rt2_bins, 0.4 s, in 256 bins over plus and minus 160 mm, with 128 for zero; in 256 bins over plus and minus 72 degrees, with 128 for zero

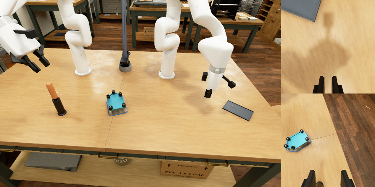R 576 -242 1120, 15 55 -82, 96 -26 0, 40. L 404 528 875, 1 2 -100, 95 -32 0, 11. Camera 1093 190 1427, -76 -5 -64, -7 100 1

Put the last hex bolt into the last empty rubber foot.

0 128 128 128 128 128 128 139 121 164 120 128 128 191 222
